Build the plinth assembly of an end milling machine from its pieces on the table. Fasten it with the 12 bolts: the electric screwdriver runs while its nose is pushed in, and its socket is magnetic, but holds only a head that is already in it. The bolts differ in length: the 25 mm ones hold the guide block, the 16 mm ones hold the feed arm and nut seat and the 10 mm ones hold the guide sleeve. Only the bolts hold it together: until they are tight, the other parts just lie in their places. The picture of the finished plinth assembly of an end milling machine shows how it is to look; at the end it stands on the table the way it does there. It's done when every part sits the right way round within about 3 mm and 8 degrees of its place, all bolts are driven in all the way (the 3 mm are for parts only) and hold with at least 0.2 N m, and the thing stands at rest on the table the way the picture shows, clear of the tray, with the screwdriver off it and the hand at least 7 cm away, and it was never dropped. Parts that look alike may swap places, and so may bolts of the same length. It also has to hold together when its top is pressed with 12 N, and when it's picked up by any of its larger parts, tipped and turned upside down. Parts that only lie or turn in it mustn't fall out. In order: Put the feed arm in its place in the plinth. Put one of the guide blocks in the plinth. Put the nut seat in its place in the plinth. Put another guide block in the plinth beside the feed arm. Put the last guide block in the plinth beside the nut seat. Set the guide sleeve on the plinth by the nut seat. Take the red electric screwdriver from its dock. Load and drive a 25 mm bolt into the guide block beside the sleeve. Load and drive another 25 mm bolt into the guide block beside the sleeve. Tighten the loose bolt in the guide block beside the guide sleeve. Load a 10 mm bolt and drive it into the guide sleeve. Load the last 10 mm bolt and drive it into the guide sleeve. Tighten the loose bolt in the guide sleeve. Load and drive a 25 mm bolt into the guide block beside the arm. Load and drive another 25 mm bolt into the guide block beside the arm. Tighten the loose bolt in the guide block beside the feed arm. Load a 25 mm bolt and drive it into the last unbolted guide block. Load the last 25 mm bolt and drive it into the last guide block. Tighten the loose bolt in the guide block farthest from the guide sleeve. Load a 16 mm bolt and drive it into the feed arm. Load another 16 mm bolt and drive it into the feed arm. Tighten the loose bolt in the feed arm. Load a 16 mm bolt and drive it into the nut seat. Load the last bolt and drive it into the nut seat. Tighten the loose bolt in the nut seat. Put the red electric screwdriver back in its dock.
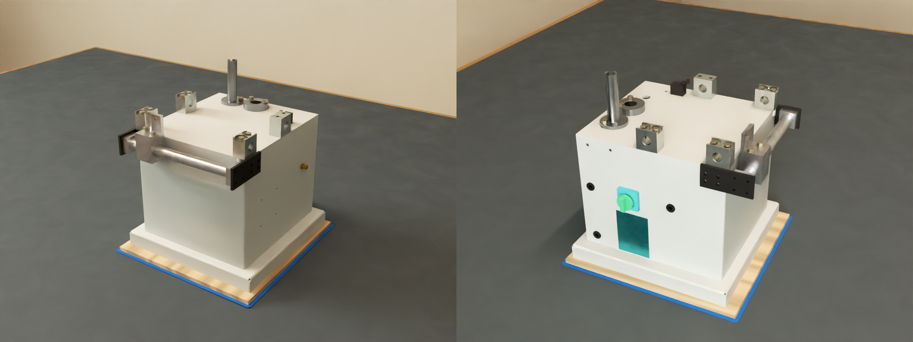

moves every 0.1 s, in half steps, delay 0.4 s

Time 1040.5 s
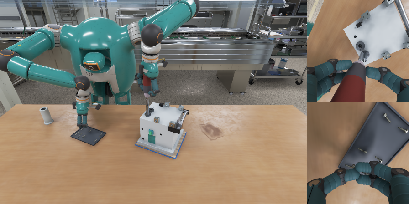C533 R411646418486599490518492402000t500494629i512504630m488504630e348563423 L494590405493599512554514417021t500520629i512483630m488479629e537515459

hold
L500502500e497494499
Re497506499
L500502500e497496499
